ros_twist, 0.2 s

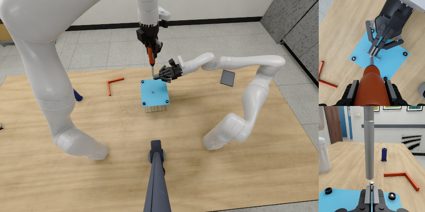R 428 -37 199, -14 98 -17, 99 14 0, 2. L 422 -12 386, 1 -2 -100, -81 -59 0, 37. Camera -96 -5 807, 47 -4 -88, -8 -100 0

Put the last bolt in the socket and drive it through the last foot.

right_twist: {linear: {x: 0.000, y: 0.000, z: 0.000}, angular: {x: 0.00, y: 0.00, z: 0.00}}
right_gripper: {position: 0.000}
left_twist: {linear: {x: 0.009, y: -0.007, z: -0.020}, angular: {x: 0.00, y: 0.00, z: 0.00}}
left_gripper: {position: 0.000}
